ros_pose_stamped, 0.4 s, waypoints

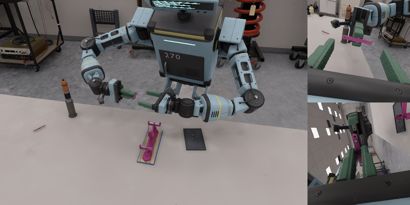R 465 -130 200, 0 100 -1, 1 -1 -100, 12. L 462 -66 200, -1 -100 -1, -100 1 -1, 85. Base. Camera 1295 331 861, -74 -31 -60, -39 92 0
right_pose: {position: {x: 0.4647, y: -0.1301, z: 0.1998}, orientation: {x: -0.710, y: -0.001, z: -0.005, w: 0.704}}
right_gripper: {position: 0.0118}
left_pose: {position: {x: 0.4623, y: -0.0662, z: 0.2004}, orientation: {x: 0.499, y: -0.506, z: 0.498, w: 0.498}}
left_gripper: {position: 0.0854}
base: {forward: 0.0000, left: 0.0000, turn_left: 0.000}

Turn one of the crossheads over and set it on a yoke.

right_gripper: {position: 0.0001}
left_pose: {position: {x: 0.4646, y: -0.1091, z: 0.1990}, orientation: {x: 0.489, y: -0.494, z: 0.511, w: 0.506}}
base: {forward: 0.0000, left: 0.0002, turn_left: 0.000}
